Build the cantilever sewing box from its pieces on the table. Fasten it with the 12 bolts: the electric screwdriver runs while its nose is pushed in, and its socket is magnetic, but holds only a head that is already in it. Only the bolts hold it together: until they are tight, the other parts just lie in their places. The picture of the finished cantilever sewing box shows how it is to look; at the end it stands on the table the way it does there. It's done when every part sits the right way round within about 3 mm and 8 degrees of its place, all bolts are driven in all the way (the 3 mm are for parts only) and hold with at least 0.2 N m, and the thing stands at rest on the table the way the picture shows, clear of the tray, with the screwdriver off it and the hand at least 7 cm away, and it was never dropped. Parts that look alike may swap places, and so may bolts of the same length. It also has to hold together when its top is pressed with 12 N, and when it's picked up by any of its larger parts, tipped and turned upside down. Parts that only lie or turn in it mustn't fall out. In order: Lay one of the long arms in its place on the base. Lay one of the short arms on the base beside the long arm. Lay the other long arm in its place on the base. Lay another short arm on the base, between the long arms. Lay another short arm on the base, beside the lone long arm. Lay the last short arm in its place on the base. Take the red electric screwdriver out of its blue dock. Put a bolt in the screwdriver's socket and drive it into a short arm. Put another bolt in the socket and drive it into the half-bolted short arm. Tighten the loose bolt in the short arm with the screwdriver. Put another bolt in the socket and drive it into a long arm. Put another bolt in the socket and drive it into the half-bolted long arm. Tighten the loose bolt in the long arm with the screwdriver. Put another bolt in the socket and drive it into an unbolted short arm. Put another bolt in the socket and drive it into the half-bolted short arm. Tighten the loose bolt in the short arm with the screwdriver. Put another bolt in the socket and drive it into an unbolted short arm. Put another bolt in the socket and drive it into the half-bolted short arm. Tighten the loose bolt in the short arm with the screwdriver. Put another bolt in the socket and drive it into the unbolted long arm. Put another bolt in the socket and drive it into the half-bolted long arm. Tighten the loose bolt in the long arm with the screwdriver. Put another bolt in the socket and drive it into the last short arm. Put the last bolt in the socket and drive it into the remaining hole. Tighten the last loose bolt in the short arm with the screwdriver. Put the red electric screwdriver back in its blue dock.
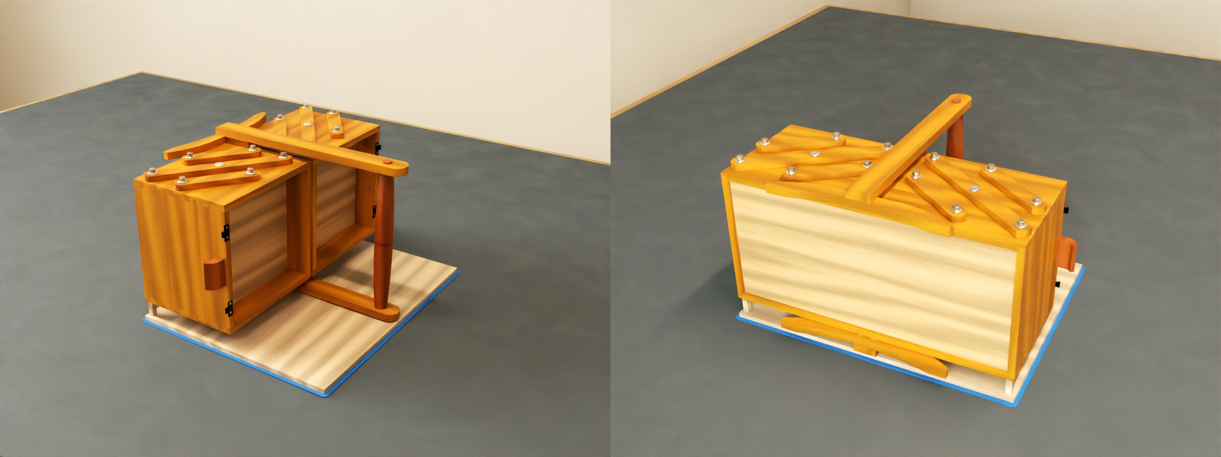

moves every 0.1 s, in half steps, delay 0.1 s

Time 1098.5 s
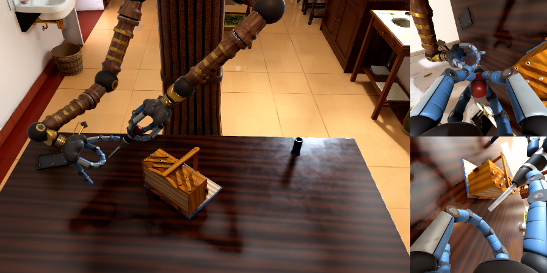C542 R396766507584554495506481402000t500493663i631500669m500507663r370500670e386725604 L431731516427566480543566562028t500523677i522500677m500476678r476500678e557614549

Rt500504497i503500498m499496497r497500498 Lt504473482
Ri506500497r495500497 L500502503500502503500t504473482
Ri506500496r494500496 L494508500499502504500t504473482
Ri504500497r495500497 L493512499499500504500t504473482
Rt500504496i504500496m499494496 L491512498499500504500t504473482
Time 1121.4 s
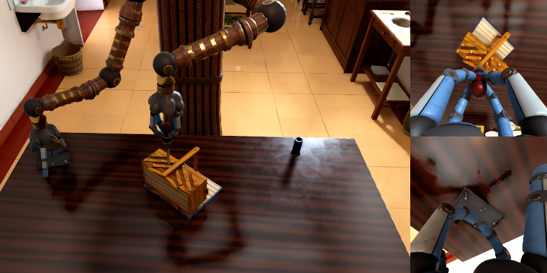C542 R321793545500600500401500487011t500485663i642500662m500515663r354500658e383736629 L465716501496600499572504569028t500523677i522500677m500476678r476500678e559621548

Lt503473483
Lt503473483
Lt503473483
Lt503473483
Lt503473483
Lt503473483
Lt503473483
Lt503473483
Lt503473483
Lt503473483
Lt503473482
Lt503473482
Lt503473483
Lt503473483
Lt503473483
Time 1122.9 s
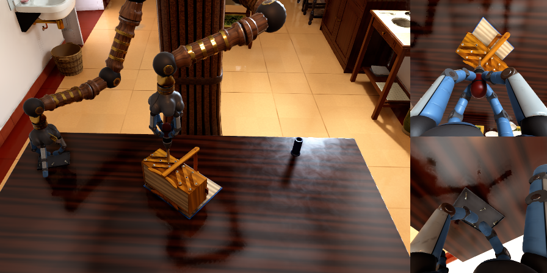C542 R321793545500600500401500487011t500485663i642500662m500515663r354500658e383736629 L465716501496600499572504569028t500523677i522500677m500476678r476500678e559621548

Lt503473482
Lt503473482
Lt503473482
Lt503473483
Lt503473483
Lt503473482
Lt503473482
Lt503473482
Lt503473483
Lt503473483m501543468
Lt503473482
Lt503473483
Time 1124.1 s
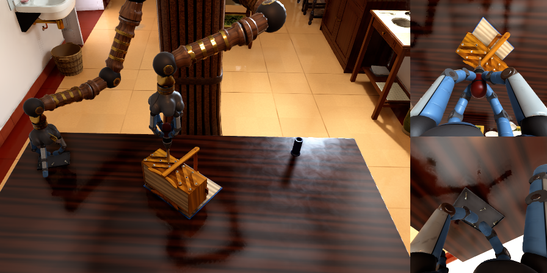C542 R321793545500600500401500487011t500485663i642500662m500515663r354500658e383736629 L465716501496600499572504569028t500523677i522500677m501476678r476500678e559621548

Lt503473483i461500472
Lt503473483
Lt503473483
Lt503473482
Lt503473482
Lt503473483
Lt503473483
Lt503473483m500543468
Lt503473482
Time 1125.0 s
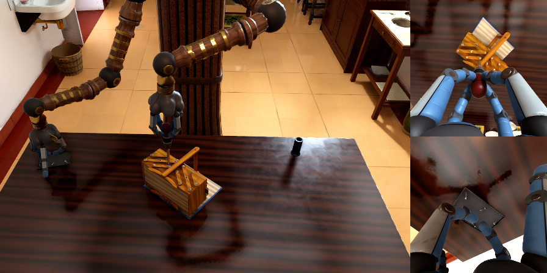C542 R321793545500600500401500487011t500485663i642500662m500515663r354500658e383736629 L465716501496600499572504569028t500523677i522500677m501476678r476500678e559621548

Lt503473483
Lt503473483
Lt503473483
Lt503473482
Lt503473482
Lt503473483
Lt503473483
Lt503473483
Lt503473482
Lt503473482
Lt503473482
Lt503473483i461499472
Lt503473483
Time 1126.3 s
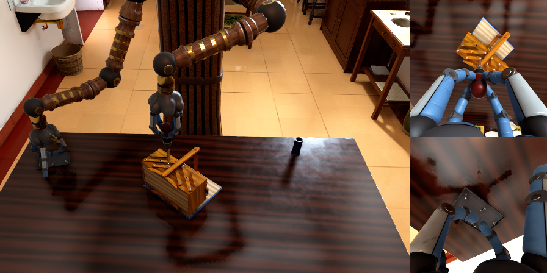C542 R321793545500600500401500487011t500485663i642500662m500515663r354500658e383736629 L465716501496600499572504569028t500523677i522500677m501476678r476500678e559621548

Lt503473482
Lt503473482
L503498503t503473482
L503502503t503473482
L503506506t503473482
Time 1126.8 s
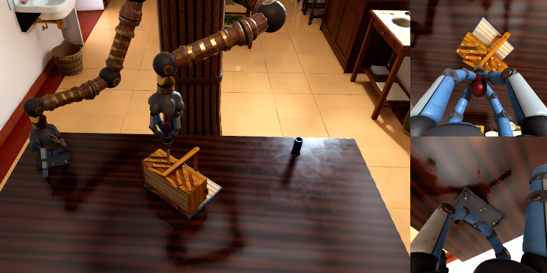C542 R321793545500600500401500487011t500485663i642500662m500515663r354500658e383736629 L465716501496600499572504569028t500523677i522500677m500476678r476500678e559621548

L503508506t503473482
L503508506t503473483
L504506504t503473483
L503502503t503473482
Lt503473482
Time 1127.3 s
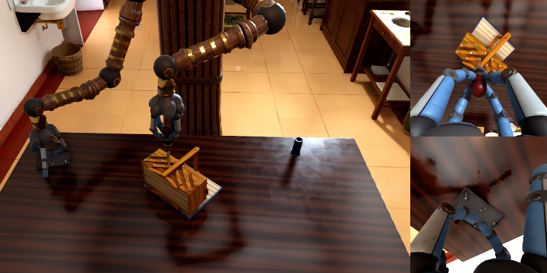C542 R321793545500600500401500487011t500485663i642500662m500515663r354500658e383736629 L466719501496600499572504569028t500523677i522500677m500476678r476500678e559623548

Lt503473482
Lt503473483
Lt503473483
Lt503473483
Lt503473482
Lt503473482
Lt503473483
Lt503473483
Lt503473483
Lt503473483
Lt503473483
Lt503473483
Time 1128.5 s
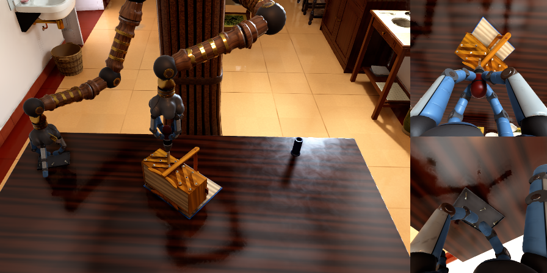C542 R321793545500600500401500487011t500485663i642500662m500515663r354500658e383736629 L465719501496600499572504569028t500523677i522500677m500476678r476500678e559623548

Lt503473483
Lt503473483
Lt503473483
Lt503473483
Lt503473483
Lt503473483
Lt503473483i461500472
Lt503473483
Lt503472483
Lt503472483
Lt503472482
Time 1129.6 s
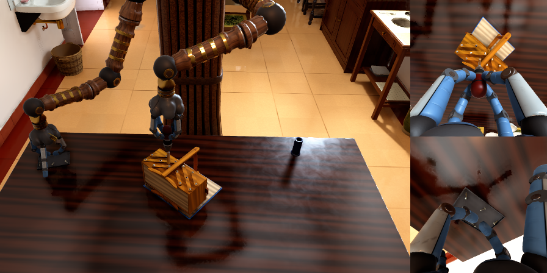C542 R321793545500600500401500487011t500485663i642500662m500515663r354500658e383736629 L466719501496600499572504569028t500523678i522500677m500476678r476500678e559623548

Lt503472482
Lt503472482
Lt503472482
Lt503472482
Lt503472482
L503500503t503472482e489500498
L503502503t503472482
L503502503t503472482
R503498503 Lt503472482
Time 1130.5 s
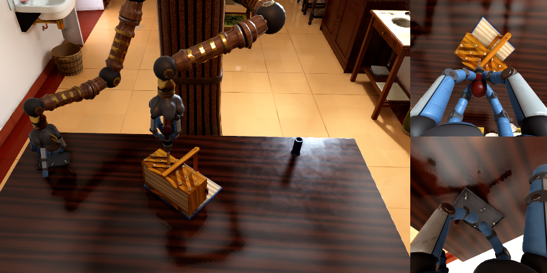C542 R321793545500600500401500487011t500485663i642500662m500515663r354500658e383735629 L465720501496600499572504569028t500523678i522500677m500476678r476500678e559622548

L503500503t503472482
L503502503t503472482
Lt503472482
L501498501t503472482
L502500504t503472482
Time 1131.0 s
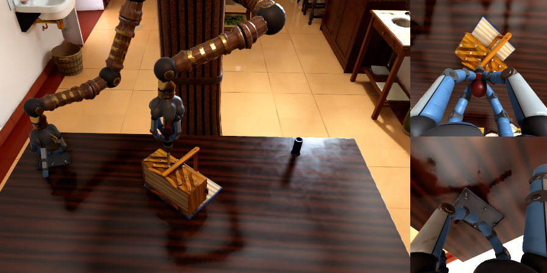C542 R321794545500600500401500487011t500485663i642500662m500515663r354500658e383735629 L466721501496600499572504569028t500523678i522500677m500476678r476500678e559623548

L502502504t503472482
L503502503t503472482
L503500503t503472482
L503500503t503472482
L503500503t503472482
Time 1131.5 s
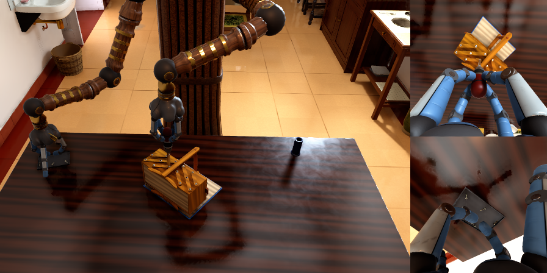C542 R321793545500600500401500487011t500485663i642500662m500515663r354500658e383735629 L466722501496600498572504569028t500523678i522500677m500476678r476500678e559624548

Lt503472482
Lt503472482
Lt503472482
Lt503472482
Lt503472482m500542469
Lt503472482
Lt503472482
Lt503472482
Lt503472482
L501500501t503472482
Lt503472482
Lt503472482
Lt503472482
Lt503472482
Lt503472482
Lt503472482
Lt503472482
Lt503472482
Lt503472482
Lt503472482
Lt503472481
Lt503472481
Lt503472482
Lt503472482
Lt503472482
Lt503472482
Lt503472482
Lt503472482r536500476
Lt503472482
L503496503t503472482
L503492503t503472482
L503492503t503472482
L502492504t503472482
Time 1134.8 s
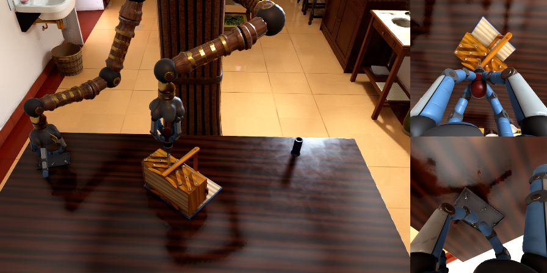C542 R321794545500600500401500487011t500485663i642500662m500515663r354500658e383735629 L466722501496600499572504569028t500523677i522500677m500476678r476500678e559624548

Lt503472482
Lt503472482
Lt503472482i462500472
Lt503472482
Lt503472482
Lt503472482
L503496503t503472482
Lt503472482
Lt503472482
Lt503472482
Lt503472482
Lt503472482
Lt503472482
Lt503472482
Lt503472482
Lt503472482
Lt503472482
Lt503472482
Lt503472482
Lt503472482
Lt503472482
Lt503472482
Lt503472482
Lt503472482
Lt503472482
Lt503472482
Lt503472482
Lt503472482
Lt503472482
L503500503t503472482
